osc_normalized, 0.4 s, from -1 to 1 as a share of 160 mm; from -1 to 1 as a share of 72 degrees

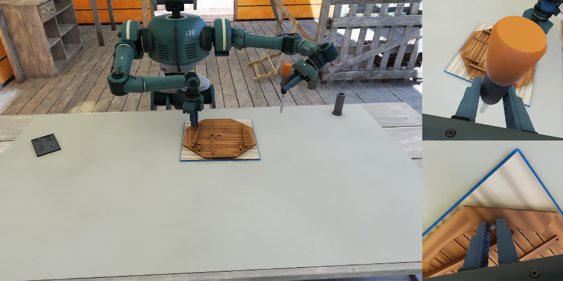R 324 66 38, 0 0 -100, -87 50 0, 12. L 406 442 247, 13 -79 -60, -99 -17 1, 29. Base. Camera 1610 95 793, -83 3 -55, 5 100 -1

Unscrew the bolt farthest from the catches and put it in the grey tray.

[0.003, 0.002, 0.007, -0.003, -0.003, -0.667, 0.79, 0.000, 0.000, 0.000, 0.000, 0.000, 0.000, 1.00, 0.000, 0.000, 0.000]
